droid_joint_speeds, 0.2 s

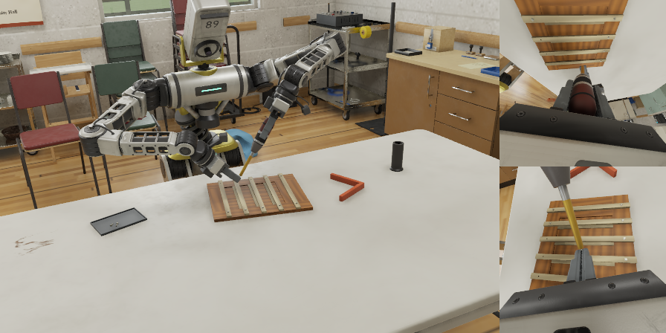R joints 72 48 -82 111 -78 50 -37, 405 -36 88, 0 71 -70, 100 0 0, 1. L joints 126 45 -119 111 -45 51 112, 404 68 216, 0 -57 -82, 90 -36 26, 36. Torso joints 315. Base. Camera 1744 -518 734, -85 34 -39, 39 92 -5

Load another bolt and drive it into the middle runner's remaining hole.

[0.00, 0.00, 0.00, 0.00, 0.00, 0.00, 0.00, 1.00, -0.16, 0.07, 0.21, 0.01, -0.15, 0.09, -0.85, 1.00, 0.000, 0.000, 0.000, 0.00]
